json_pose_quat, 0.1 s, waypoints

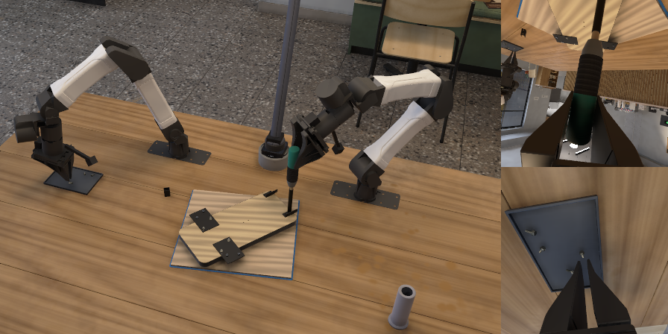R 310 -544 32, 1 -17 -99, 100 5 0, 9. L 230 118 206, 58 -62 -53, 73 68 1, 30. Camera 1355 363 1150, -73 -24 -64, -32 95 1
{"right": {"position": [0.310, -0.544, 0.032], "rotation": [0.061, 0.685, 0.724, -0.058], "gripper": 0.009}, "left": {"position": [0.230, 0.118, 0.206], "rotation": [0.446, 0.350, 0.802, -0.190], "gripper": 0.030}}

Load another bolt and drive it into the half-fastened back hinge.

{"right": {"position": [0.309, -0.544, 0.032], "rotation": [0.058, 0.686, 0.723, -0.059]}, "left": {"rotation": [0.441, 0.352, 0.804, -0.188], "gripper": 0.020}}
